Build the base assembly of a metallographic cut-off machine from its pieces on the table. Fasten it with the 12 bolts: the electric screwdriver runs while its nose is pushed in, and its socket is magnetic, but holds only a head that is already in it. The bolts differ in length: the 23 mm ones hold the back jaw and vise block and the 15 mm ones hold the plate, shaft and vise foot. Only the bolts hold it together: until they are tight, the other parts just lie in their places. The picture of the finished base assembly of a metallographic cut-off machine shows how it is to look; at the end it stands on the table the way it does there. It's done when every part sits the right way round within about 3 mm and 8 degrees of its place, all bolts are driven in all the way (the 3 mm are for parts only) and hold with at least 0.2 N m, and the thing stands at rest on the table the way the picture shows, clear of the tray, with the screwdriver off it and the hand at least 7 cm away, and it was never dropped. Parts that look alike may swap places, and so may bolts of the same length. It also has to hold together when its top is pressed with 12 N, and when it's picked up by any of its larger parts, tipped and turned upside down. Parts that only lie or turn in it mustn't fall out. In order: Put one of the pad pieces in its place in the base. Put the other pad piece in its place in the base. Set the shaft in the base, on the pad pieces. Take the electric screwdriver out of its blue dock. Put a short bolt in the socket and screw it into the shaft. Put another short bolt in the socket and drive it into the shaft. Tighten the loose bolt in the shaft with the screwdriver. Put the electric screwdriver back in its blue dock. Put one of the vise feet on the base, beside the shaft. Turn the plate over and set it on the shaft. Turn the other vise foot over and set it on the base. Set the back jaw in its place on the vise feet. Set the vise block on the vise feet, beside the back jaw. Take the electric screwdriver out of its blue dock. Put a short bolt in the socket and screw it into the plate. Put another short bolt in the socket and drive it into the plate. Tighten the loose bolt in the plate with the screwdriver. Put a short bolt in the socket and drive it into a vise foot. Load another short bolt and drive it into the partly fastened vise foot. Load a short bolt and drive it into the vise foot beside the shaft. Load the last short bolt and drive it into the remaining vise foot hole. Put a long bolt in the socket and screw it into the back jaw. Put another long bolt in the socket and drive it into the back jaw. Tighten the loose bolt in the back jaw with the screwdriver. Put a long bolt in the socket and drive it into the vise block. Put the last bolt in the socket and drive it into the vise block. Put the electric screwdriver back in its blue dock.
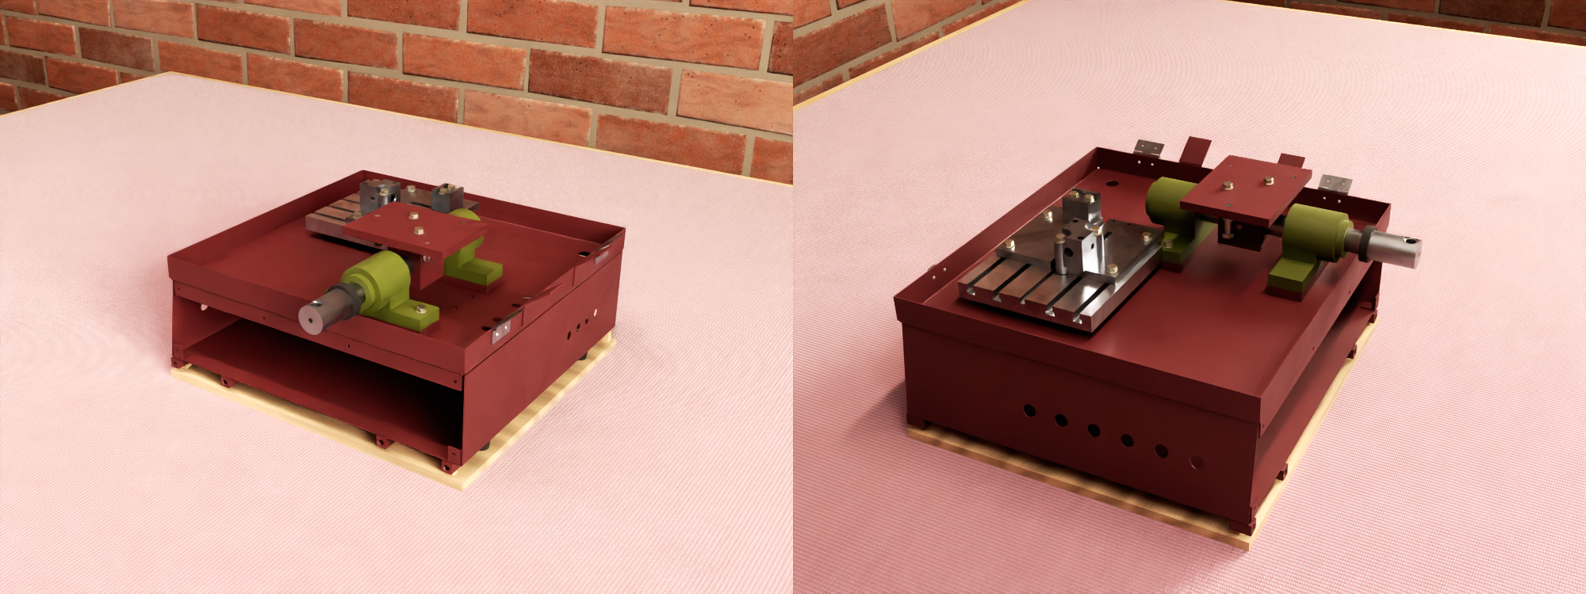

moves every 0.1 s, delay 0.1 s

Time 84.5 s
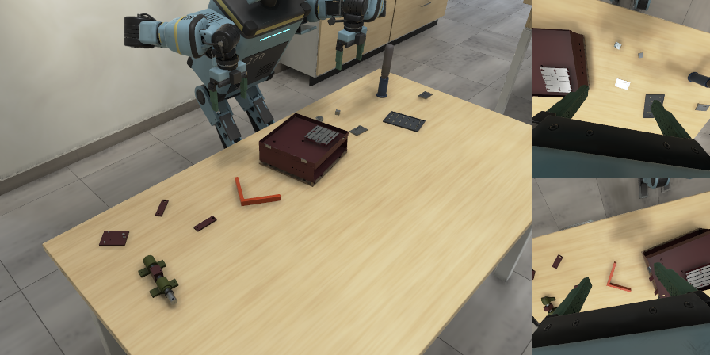C539 R467692582500600500572500569110e396643611 L574689651499600500572500569110e605658718

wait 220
L501500502
L507500510500498500500e505495512
L515499519500495500500e510488525
L524498530500493500500e513484538
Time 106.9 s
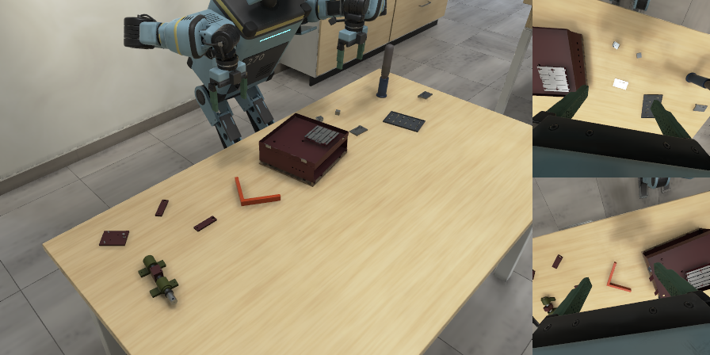C539 R467692582500600500572500569110e396644611 L576690654500600501571500571110e605657720

L530497537500491500500
L533501542500490501500e516501548
L533499543500490500500
L533499544501490500500
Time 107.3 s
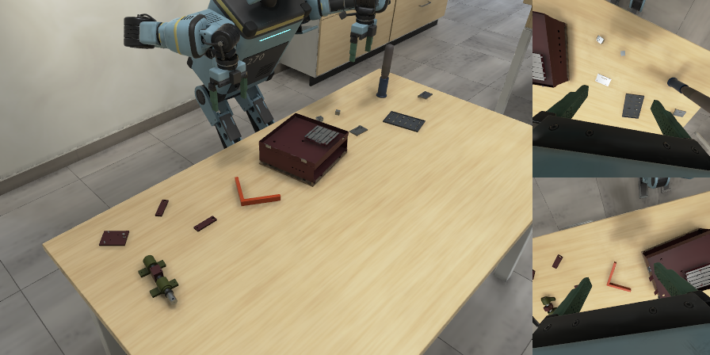C539 R468691582500600500572500569110e396643611 L589689670499600500560501580110e612653739

L533499544501490500500
L534499543500490500500
L535500543500490500500e501507546
L535501543501490500500
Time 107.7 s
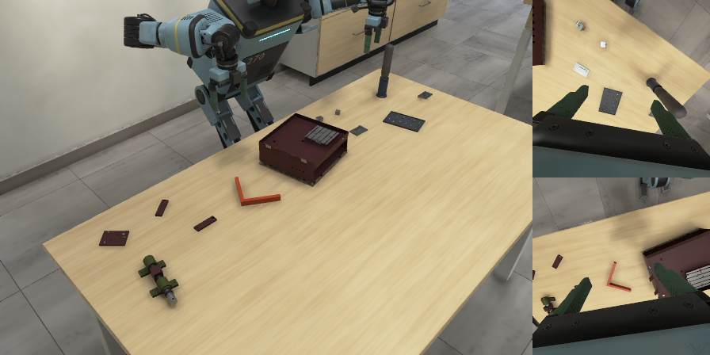C539 R467692582500600500572500569110e396643611 L603689689499600500548501588110e615657760

L534502542501490500500
L533502540500490500500
L531500538500491500500
L525499530500493500500e494503525
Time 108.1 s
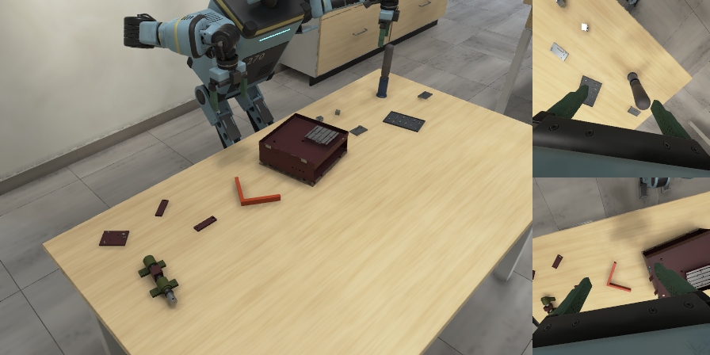C539 R467692582500600500572500569110e396643611 L618689707499600499534501594110e614661778

L517499520501495499500
L508500510501497499500
hold
hold
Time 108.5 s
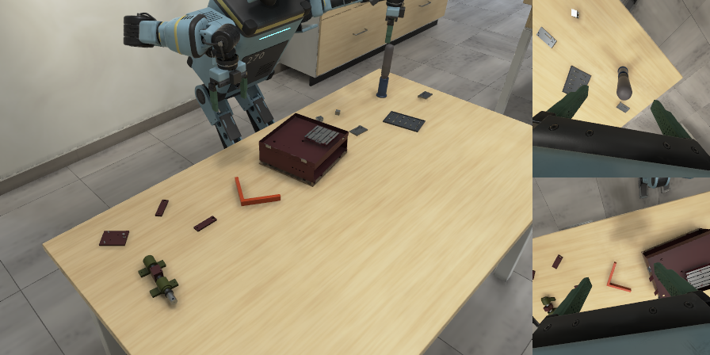C539 R467692582500600500572500569110e396642611 L624689715499600500528500596110e612663786

hold
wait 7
R499500498500501500500
R497500496500502499500
R495501494500503499500
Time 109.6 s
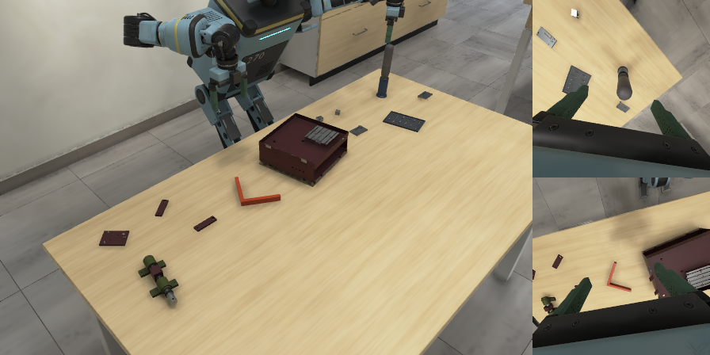C539 R467692582500600500572500569110e396643611 L624689715500600500528500596110e612662786

R493502491500504498500e496504503
R491502488500506498500
R489502486500507498500e493505504
R487503484500508497500e492505504
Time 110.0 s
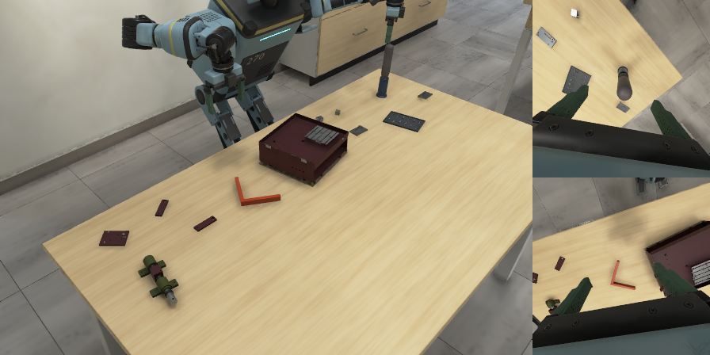C539 R464692578503600500577498564110e394645611 L624689715499600500528500596110e612663785

R485505482500508497500e491507504
R482507481501509497500e491509503
R481509480501510497500e491511503
R480510479501511497500e491512504
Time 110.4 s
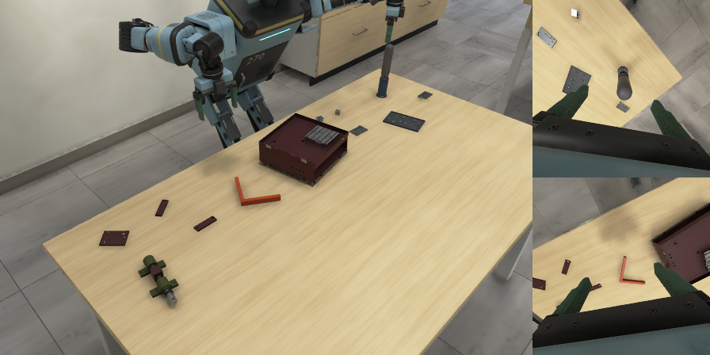C539 R458694570507600500584494554110e390648613 L624689715499600500528500596110e612663786

R478512479501511496500e491513504
R477514479501511496500
R476517479501511497500
R476520479502512498500e493516501
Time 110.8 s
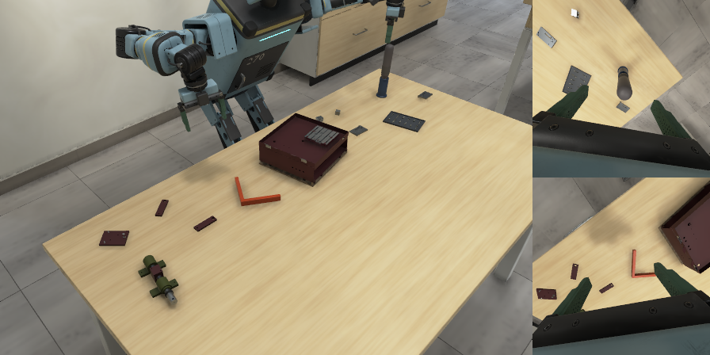C539 R449699561513599500591487540110e386654614 L624689715500600500528500596110e612663785

R477522480502511498500e494518500
R477524481502511498500e496518500
R478526482502510498500e497518499 Le499499501
R479527484502510499500e498518498
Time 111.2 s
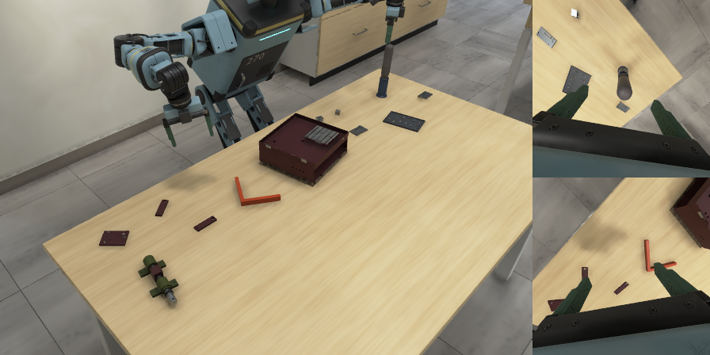C539 R438709552517598501596483523110e384661614 L624689715499600500528500596110e612663785

R480528484502509499500e500516497
R482529485502508500500
R484528486502508501500e503515495
R485527487502508501500
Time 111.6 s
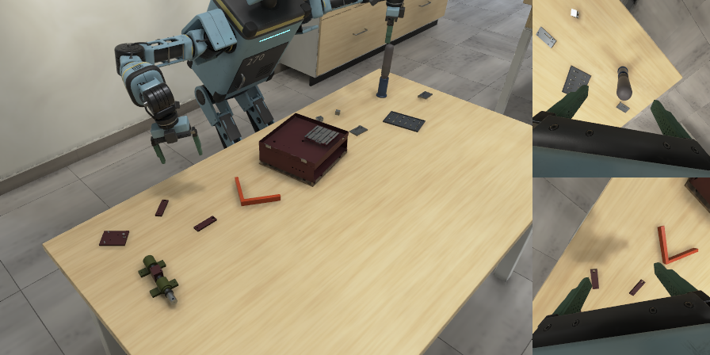C539 R430721545519598502598481509110e384668613 L624689715499600500528500596110e612663786

R487527488502507502500
R487525489501506503500
R489523489501505503500
R489521489501504504500
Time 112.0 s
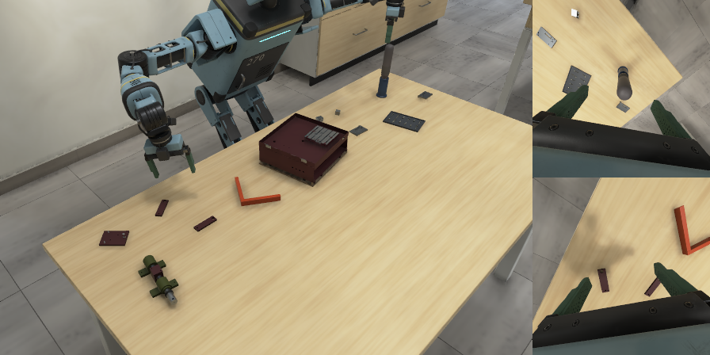C539 R424733540517598503599483498110e387674610 L624689715500600500528500596110e612663785

R490518489500504504500e508507493
R490515490500504504500
R490512490499503504500e508501494
R491512491499502505500 Le501504499
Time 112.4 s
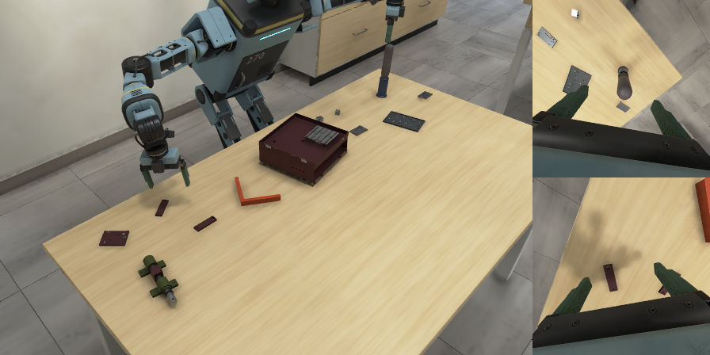C539 R419740535512599503599488492110e390678607 L624689715500600500528500596110e612661786

R491507491499502505500e506499494
R493508493500502504500 Le501506499
R491502490498503504500e506494494
R493507494499501504500
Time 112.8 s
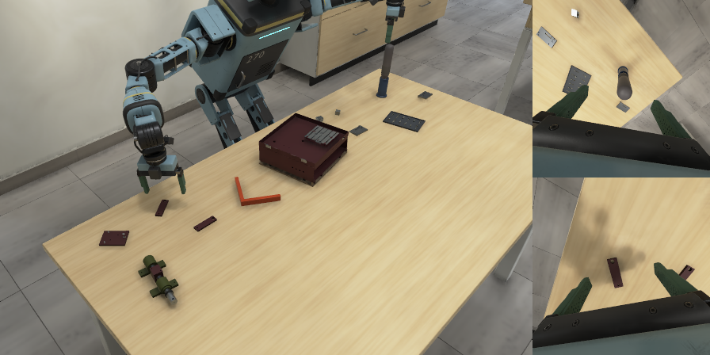C539 R416743531506600501599494489110e393679605 L624688715500600500528500596110e612662786

R494501494499501503500
R494503496500501503500
R496500496e502497498
R498500497499500501500
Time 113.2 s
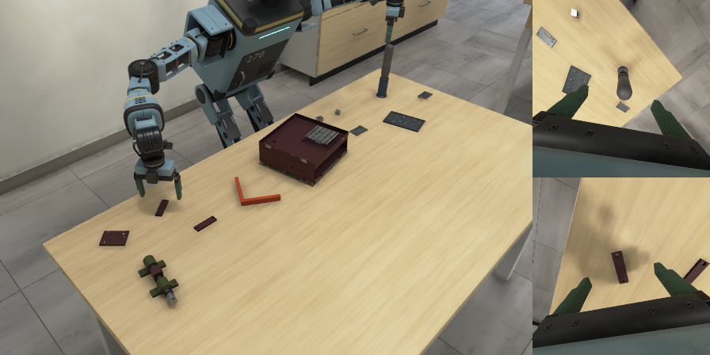C539 R413745529501600501599499487110e396679603 L624689715500600500528500596110e612662786

R499499499
hold
hold
hold
